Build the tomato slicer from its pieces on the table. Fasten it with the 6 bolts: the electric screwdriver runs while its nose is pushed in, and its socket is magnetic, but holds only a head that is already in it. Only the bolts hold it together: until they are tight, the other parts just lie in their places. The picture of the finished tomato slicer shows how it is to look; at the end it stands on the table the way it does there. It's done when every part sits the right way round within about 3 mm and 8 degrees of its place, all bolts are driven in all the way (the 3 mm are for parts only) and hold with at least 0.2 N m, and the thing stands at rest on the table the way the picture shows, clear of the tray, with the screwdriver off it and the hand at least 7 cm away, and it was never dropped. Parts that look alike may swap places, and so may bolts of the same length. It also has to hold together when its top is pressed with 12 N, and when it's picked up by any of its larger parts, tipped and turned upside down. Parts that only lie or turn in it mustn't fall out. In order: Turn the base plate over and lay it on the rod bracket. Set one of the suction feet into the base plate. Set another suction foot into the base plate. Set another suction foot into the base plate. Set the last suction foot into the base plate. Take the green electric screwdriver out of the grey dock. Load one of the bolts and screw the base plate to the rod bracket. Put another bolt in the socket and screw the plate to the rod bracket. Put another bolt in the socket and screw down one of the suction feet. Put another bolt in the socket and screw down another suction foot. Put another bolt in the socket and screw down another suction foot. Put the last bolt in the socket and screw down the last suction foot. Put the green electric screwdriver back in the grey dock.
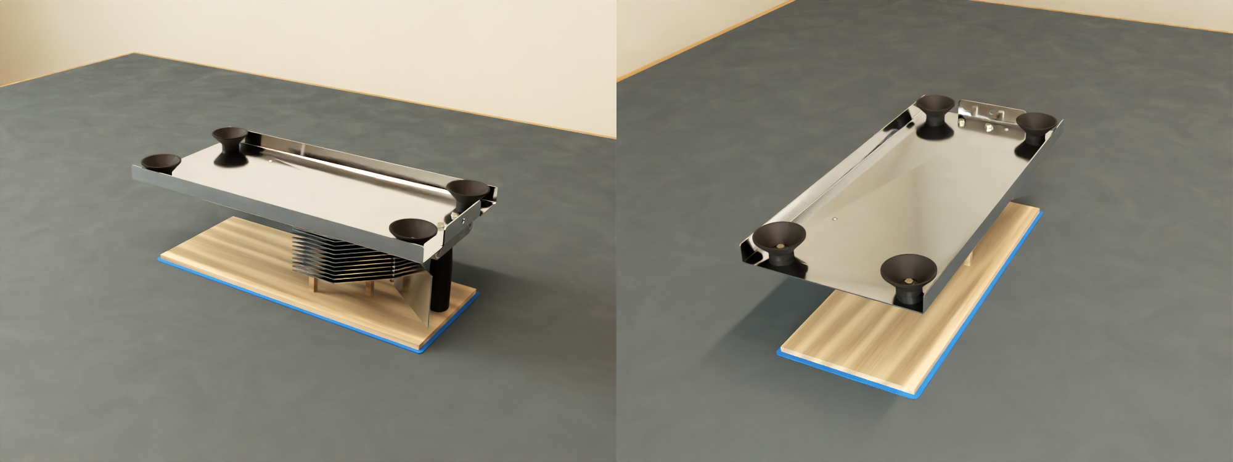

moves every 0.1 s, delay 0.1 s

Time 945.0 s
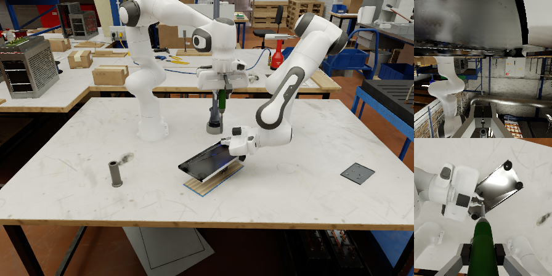C530 R516603513500600500401500483031e428532594 L516653513404522519481500402002e617548552

hold
L500500500
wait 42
R500500500
R500505500
R500510499
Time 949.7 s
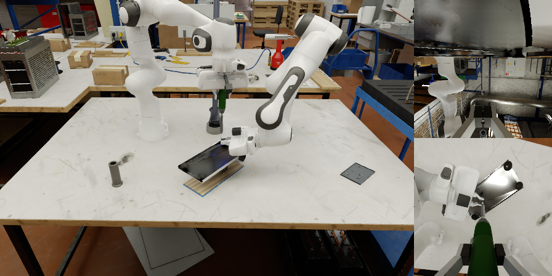C530 R516603513500600500401500483031e428532594 L516653513404522519481500402002e617548552

R501512499
R501510500
R501507501
R500504500500499500500
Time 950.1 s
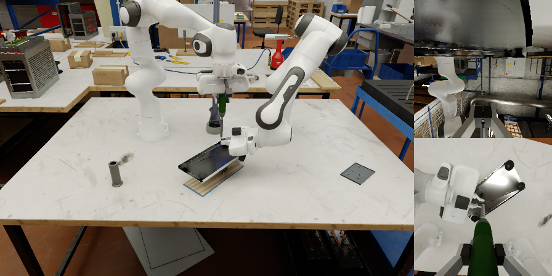C530 R516608513500600500401500483031e429532593 L516653513404522519481500402002e617548552

R500501499500495500500
R500500499500491500500
R501500500500489500500
R501500501500489500500
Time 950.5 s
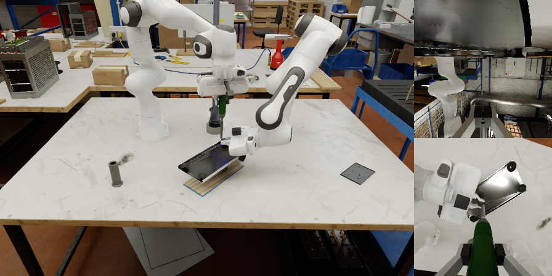C530 R516609513500600500403500476031e430533593 L516653513404522519481500402002e617548552

R501500502499489500500
R500499503500488499500
R499499502500488499500
R498499500501489499500
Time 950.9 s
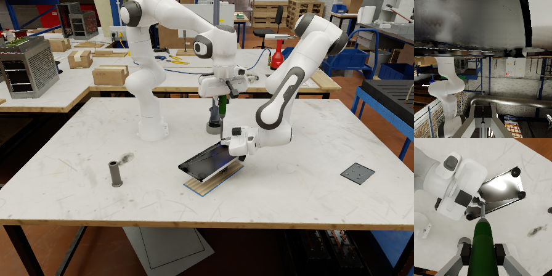C530 R516609513500600499409499459031e429532593 L516653513404522519481500402002e617548552

R498499499501489500500
R499499498501489500500
R500500499500489501500
R501500499500489501500
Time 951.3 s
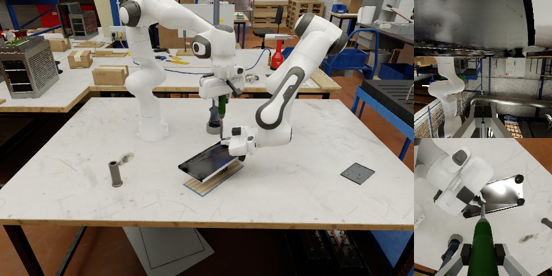C530 R516609513501600500417501444031e429532593 L516653513404522519481500402001e617548552

R501500501500489501500
R501500501500489500500
R500500502500488500500
R499499501501488500500
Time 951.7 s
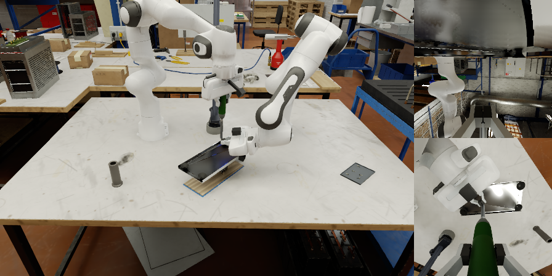C530 R516609513500600500428500431031e429532593 L516653513404522519481500402002e617548552

R499499500501489500500
R499499500501489500500
R500499500500489501500
R500499500500488501500
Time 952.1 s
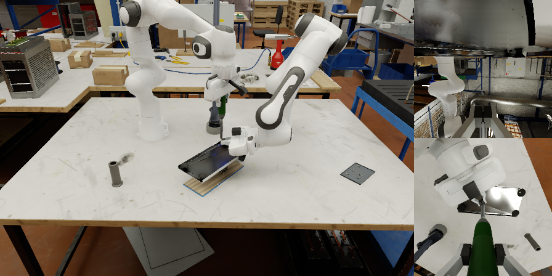C530 R516610513500600500441500419031e429532593 L516653513404522519481500402002e617548552

R500499500501482501500
R500500500501476500500
R500500500500473500500
R500499500500472500500
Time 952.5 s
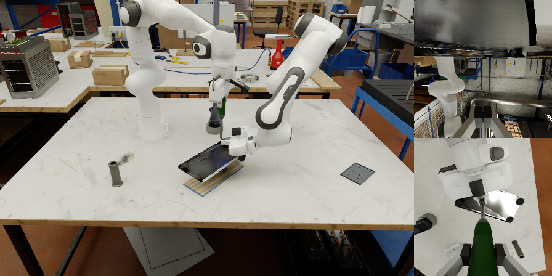C530 R516610513500600500465500406031e429532593 L516653513404522519481500402002e617548552

R500499500500473500500
R501499500500473501500
R500499500500473501500
R500499500500473500500
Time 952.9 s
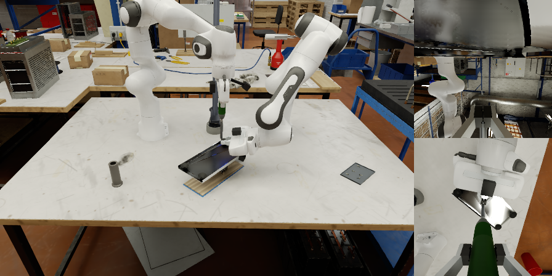C530 R516610513500600500506500400031e429532593 L516653513404522519481500402002e617548552

R499499500500473500500
R500500500500473499500
R500499500500502500500 L500500500
hold
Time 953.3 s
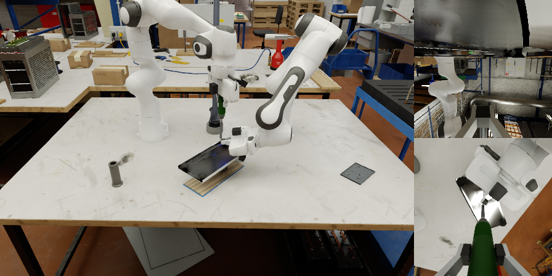C530 R516610513499600500546501411031e429533593 L516653513404522519481500402000e617548552

hold
R500500500500499500500
R500500500500499500500
hold
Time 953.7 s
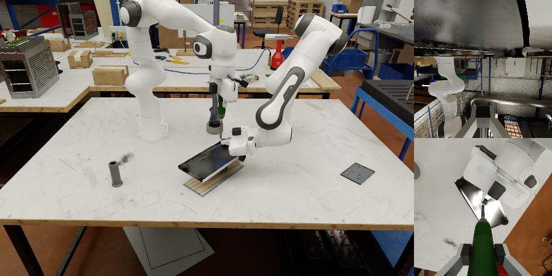C530 R516609513499600500535501406031e430533593 L516653513404522519481500402000e617548552

R500499500
hold
hold
hold
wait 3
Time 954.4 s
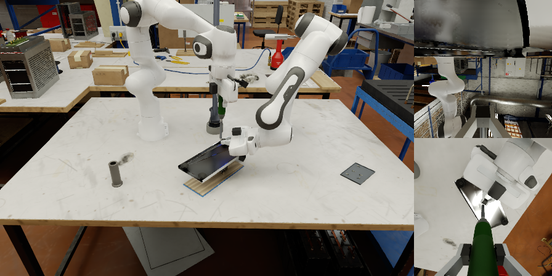C530 R516610513499600500536501407031e430533593 L516653513404522519481500402000e617548552

hold
hold
hold
hold
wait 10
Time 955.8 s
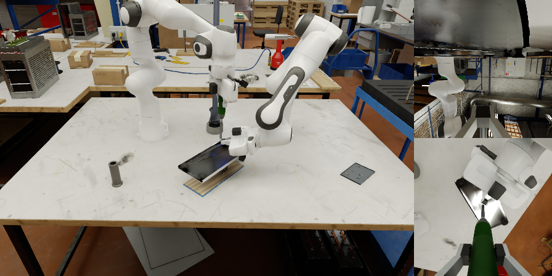C530 R516610513499600500536501407031e430533593 L516653513404522519481500402000e617548552

hold
hold
hold
hold
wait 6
